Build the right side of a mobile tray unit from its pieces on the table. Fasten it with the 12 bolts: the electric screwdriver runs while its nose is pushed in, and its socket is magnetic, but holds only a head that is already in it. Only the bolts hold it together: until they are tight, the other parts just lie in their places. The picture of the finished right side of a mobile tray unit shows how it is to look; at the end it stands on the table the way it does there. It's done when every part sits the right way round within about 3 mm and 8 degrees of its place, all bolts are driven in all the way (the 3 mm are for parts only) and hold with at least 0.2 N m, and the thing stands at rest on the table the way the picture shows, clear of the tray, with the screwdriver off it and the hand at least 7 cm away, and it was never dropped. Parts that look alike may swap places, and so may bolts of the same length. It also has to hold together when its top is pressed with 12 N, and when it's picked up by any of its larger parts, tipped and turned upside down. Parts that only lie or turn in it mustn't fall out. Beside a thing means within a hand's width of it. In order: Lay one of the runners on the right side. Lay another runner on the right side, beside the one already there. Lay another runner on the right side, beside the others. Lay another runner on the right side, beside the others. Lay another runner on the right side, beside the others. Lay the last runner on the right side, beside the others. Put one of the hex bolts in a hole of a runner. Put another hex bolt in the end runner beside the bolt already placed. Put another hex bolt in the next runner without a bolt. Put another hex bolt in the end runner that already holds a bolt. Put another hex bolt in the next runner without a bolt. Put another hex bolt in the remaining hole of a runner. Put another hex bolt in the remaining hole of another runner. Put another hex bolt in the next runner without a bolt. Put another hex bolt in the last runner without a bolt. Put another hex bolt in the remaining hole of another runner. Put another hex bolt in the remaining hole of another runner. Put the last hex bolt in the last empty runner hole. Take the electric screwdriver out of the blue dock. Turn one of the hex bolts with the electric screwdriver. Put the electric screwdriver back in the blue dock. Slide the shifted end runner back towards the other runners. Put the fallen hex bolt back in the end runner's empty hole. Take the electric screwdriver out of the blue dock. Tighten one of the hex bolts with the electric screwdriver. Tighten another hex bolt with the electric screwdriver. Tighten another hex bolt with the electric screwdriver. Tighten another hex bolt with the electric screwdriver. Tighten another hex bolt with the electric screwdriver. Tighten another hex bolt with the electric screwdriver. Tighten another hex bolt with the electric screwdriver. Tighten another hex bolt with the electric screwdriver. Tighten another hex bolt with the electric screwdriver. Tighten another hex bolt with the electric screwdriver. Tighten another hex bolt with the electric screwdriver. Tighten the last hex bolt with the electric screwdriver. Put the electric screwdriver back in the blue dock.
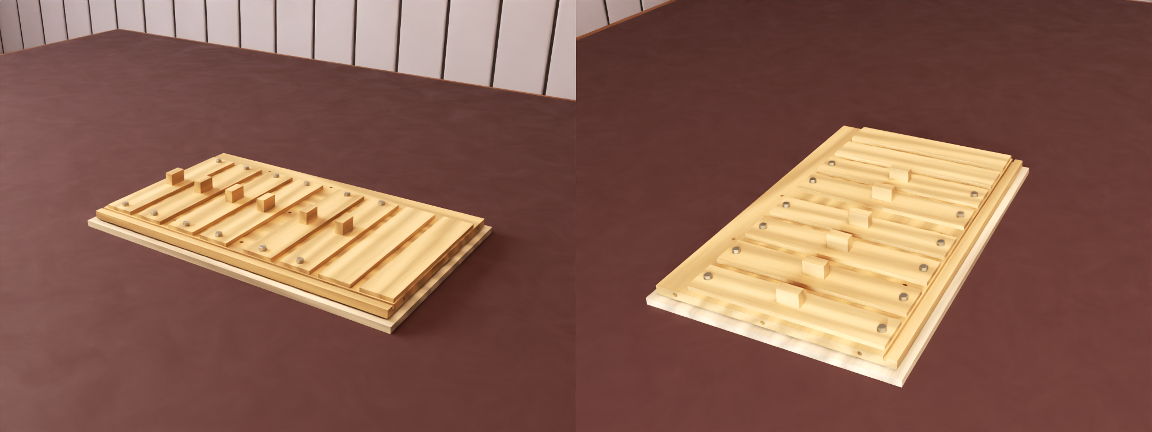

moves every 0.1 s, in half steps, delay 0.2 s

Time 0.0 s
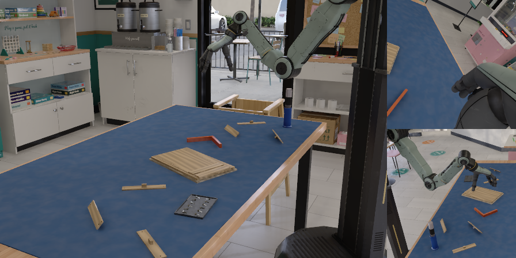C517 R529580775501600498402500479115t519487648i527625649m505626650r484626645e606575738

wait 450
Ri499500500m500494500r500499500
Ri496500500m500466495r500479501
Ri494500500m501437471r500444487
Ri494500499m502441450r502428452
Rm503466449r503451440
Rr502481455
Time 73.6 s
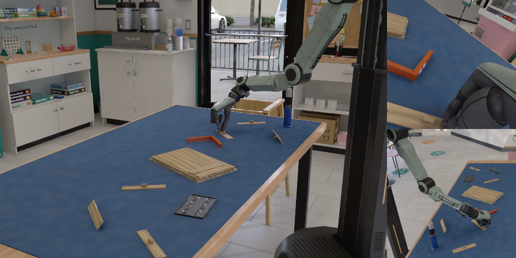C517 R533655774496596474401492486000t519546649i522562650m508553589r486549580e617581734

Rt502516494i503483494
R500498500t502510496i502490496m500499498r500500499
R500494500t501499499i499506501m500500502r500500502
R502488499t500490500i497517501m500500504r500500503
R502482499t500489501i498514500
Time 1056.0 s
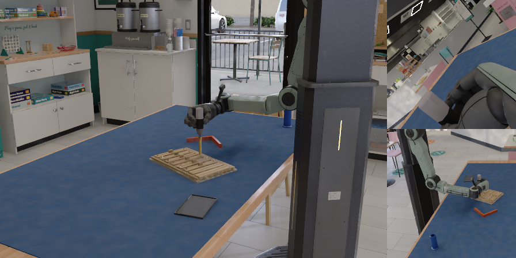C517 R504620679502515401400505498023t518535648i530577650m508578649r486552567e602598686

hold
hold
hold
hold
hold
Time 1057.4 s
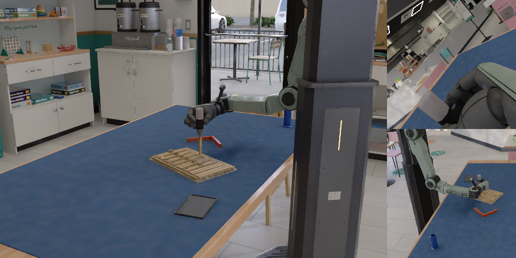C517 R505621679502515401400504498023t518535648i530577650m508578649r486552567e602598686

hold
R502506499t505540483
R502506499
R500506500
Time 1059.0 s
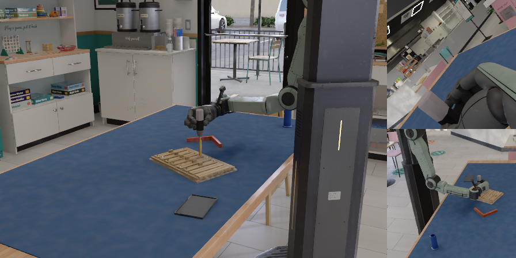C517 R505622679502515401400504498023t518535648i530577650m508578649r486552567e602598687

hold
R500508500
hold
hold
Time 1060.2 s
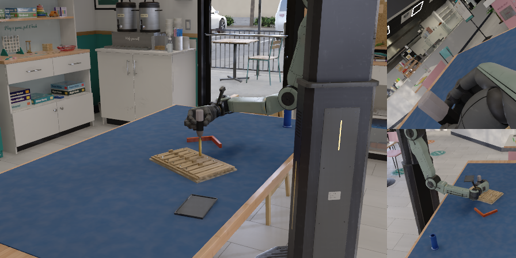C517 R505623679502515401400504498023t518535648i530577650m508578649r486552567e602598687

hold
R502508499
hold
hold
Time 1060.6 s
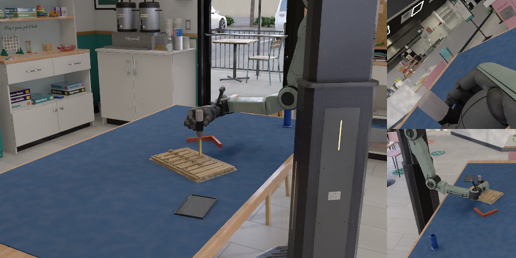C517 R504623679502515401400504498023t518535648i530577650m508578649r486552567e601598687

hold
R502508499
hold
hold
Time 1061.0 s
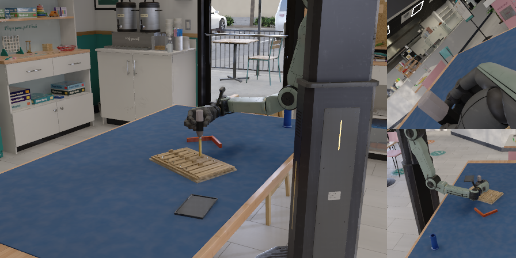C517 R505623679502515401400504498023t518535648i530577650m508578649r486552567e601598687

R499508498t505537485m499479490
R499510498i497478492
hold
Rm498481492
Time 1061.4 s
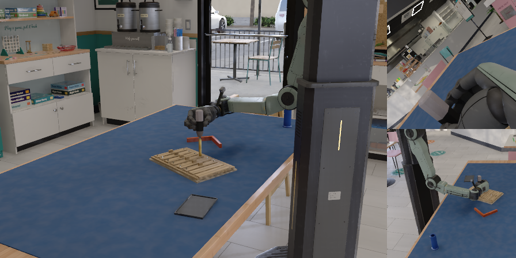C517 R505623679503515401400504498023t519536648i531578650m508579650r486552567e601598687

Rt503539484
hold
hold
hold
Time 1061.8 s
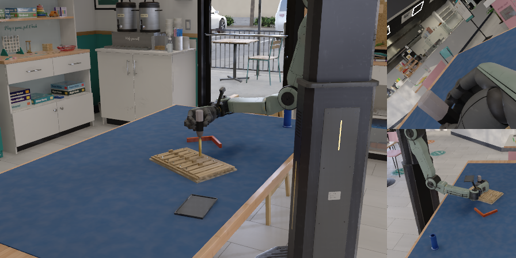C517 R505623679502515401400504498023t519536648i531577650m508578649r486552567e601598687

hold
hold
hold
hold
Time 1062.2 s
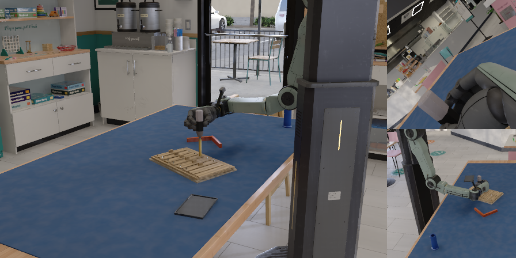C517 R505623679502515401400504498023t519536648i530577650m508578649r486552567e601598687

hold
hold
hold
hold
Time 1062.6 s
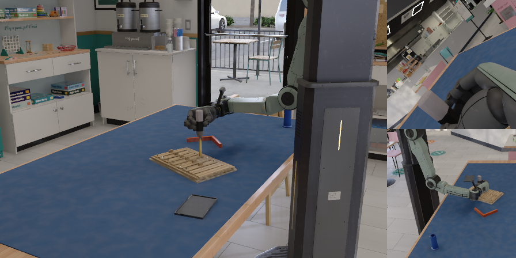C517 R505623679502515401400504498023t519536648i530577650m508578649r486552567e601598687

R504506494505500502500
R511500486511500508500t503538484
R520498477518500514500
R526500472521502516500
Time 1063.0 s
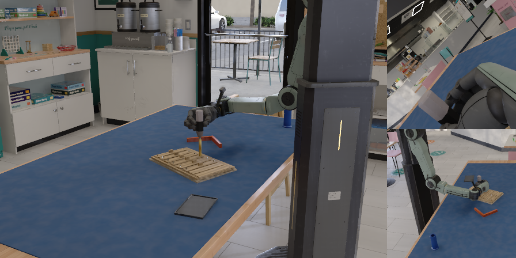C517 R505623679502516401400503498023t519536648i530577650m508578649r486552567e602598686

R529502468523500520500
R531506467524500522500
R526506470521500516500
R516504479515500513500
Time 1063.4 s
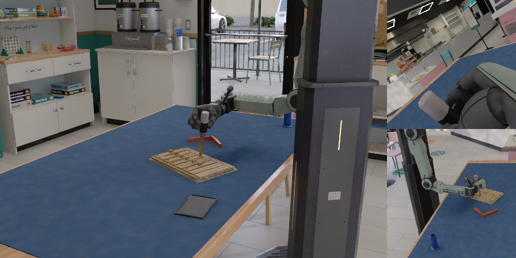C517 R510622673499531405400491498023t518536648i530577650m508578650r486552567e610600680

R510500489508500507500
R502494495504500503500
R497486499500500500500
R495480504495498498500
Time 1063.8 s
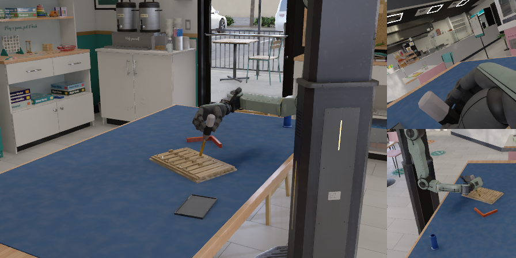C517 R514623669495543410402481497023t517536648i530577650m508579650r486552567e617600675

R495480507489496492500t506538484m499480491
R492480511484496485500
R491482509481494483500
R495490504479492479500
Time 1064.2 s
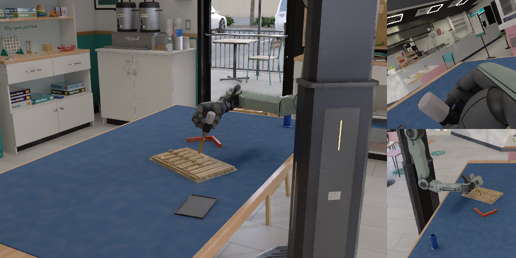C517 R513620669498540408401484496023t516536648i530577650m508579650r486552567e615600676

R498496501479492479500t507538484
R500498500482494482500
R500500500487496486500
R502500499491498491500
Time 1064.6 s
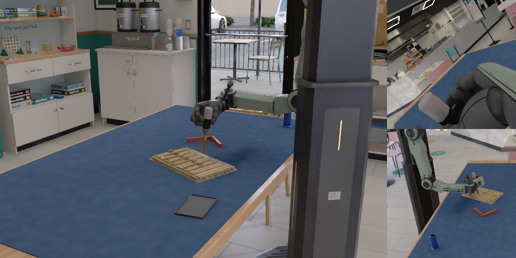C517 R512617670507524403400498492023t516536648i530577650m508579650r486552567e609600680

hold
R502498499499500498500
hold
R500500500
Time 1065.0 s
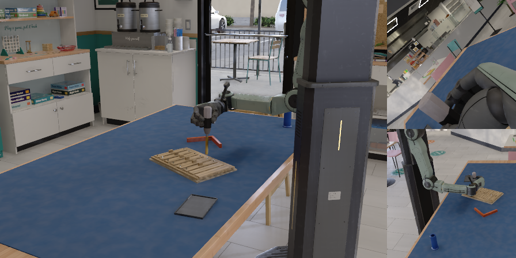C517 R512617670511516402401505490023t516536648i530577650m508579650r486552567e608599682

hold
Rt507538484
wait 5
Rt508538484
hold
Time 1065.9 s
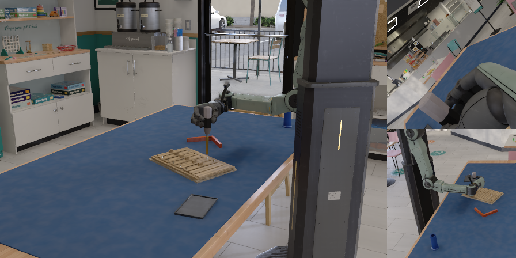C517 R512617670511516402401505490023t517536648i530577650m508579650r486552567e608599682

hold
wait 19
R500500500t506539484m499481492
R497508499
R496514495
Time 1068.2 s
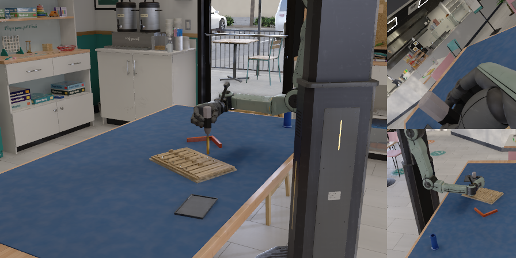C517 R512617670511516402401505490023t518536648i530577650m508578649r486552567e608599682

hold
hold
hold
R500500500
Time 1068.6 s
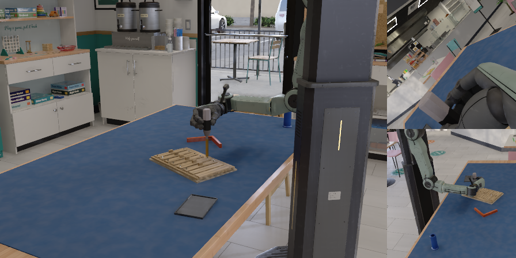C517 R511619669511516402401505490023t517536648i530577650m507578649r486552567e607599682

R500500500
hold
hold
hold
hold
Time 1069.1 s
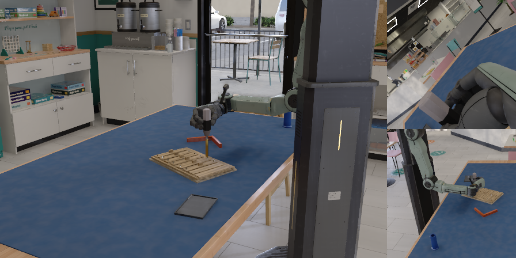C517 R511619669511516402401505490023t517536648i530577650m507578649r486552567e607599682

hold
hold
hold
hold
hold
hold
R503498501
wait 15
R503502501
R503504501
R500506500
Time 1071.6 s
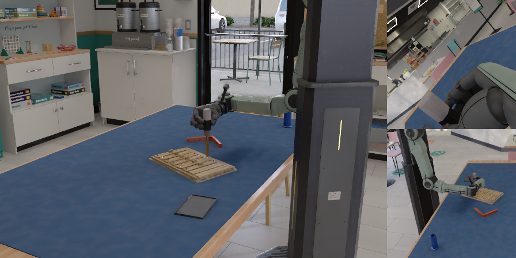C517 R512619669511516402401505490023t517536648i530577650m507578649r486552567e607599682

R500506500
R500504500
hold
hold
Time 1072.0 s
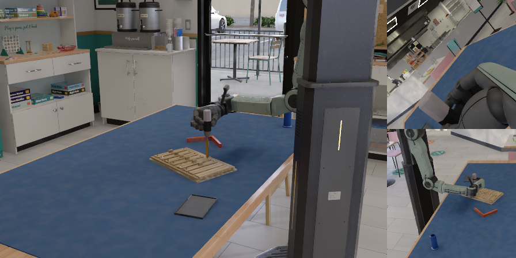C517 R512620669511516402401505490023t517536648i530577650m507578649r486552567e607599682

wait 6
R500506500
hold
R502506499500500500500
hold
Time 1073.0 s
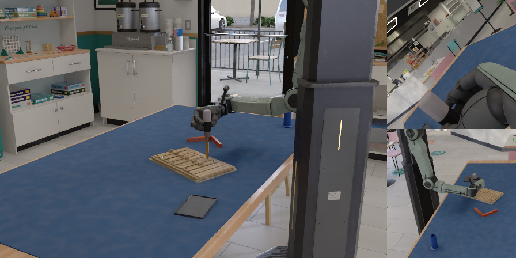C517 R512620670511516402401505490023t518536648i530577650m507578649r486552567e607599682

R500506500
R500506500
hold
R502506499i498480493
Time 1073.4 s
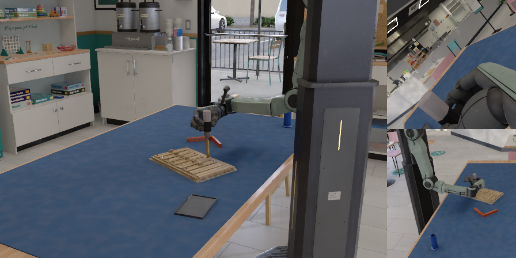C517 R512621670511515402401504490023t518535648i530577650m507578649r486552567e607599682

R502506499
hold
R500506500
hold
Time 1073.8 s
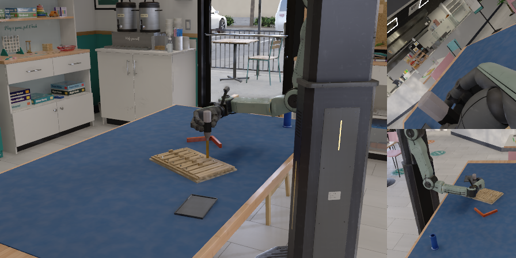C517 R512621669511515402401504490023t518535648i531577650m508578649r486552567e607599682

R500506500
R502508499
hold
hold
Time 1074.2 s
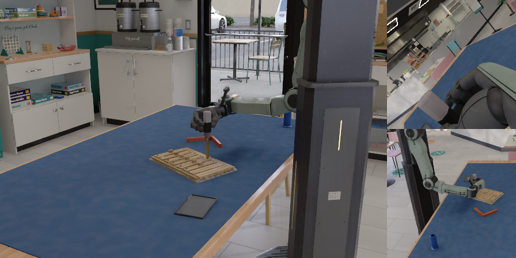C517 R512622670511516402401504490023t519535648i531577650m508578649r486552567e607599682

R500506500
R500508500
hold
hold
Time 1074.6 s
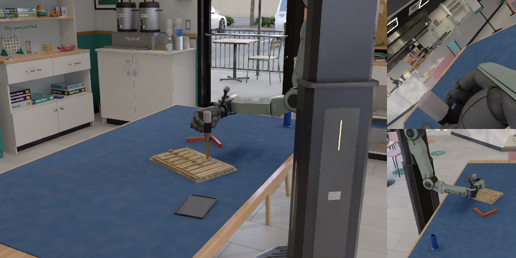C517 R512622670511516402401504490023t519535648i531577650m508578649r486552567e607599682

hold
R502508499
hold
hold
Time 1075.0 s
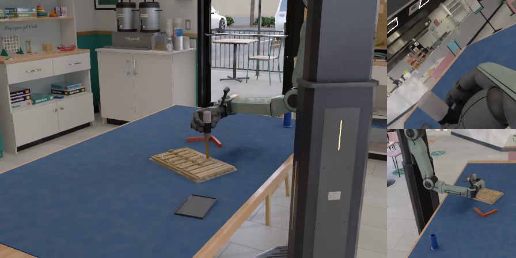C517 R512622670511516402401504490023t519535648i531577650m508578649r486552567e607599682

hold
R499508498
hold
hold
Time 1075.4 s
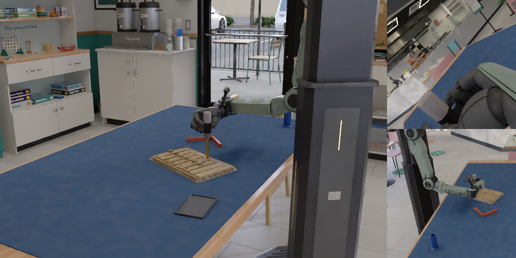C517 R512622670511515402401504490023t519535648i531577650m508578649r486552567e607599682

hold
R502508499t504539483
hold
hold
